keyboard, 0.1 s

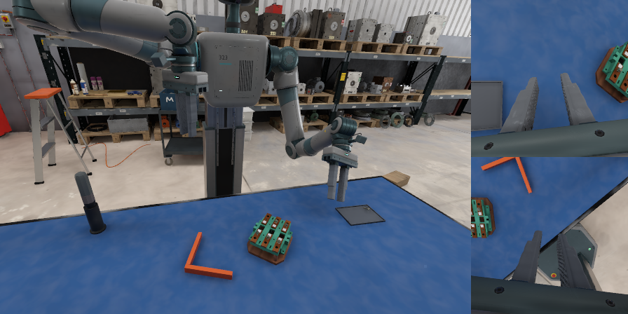R -132 213 599, 1 100 0, -82 0 58, 24. L 366 437 603, -17 79 -59, -90 -36 -23, 36. Base. Camera 551, 2 44 90, 100 -4 0

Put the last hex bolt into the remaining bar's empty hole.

L> d22 f3 w7 i4 q3 j1 z3
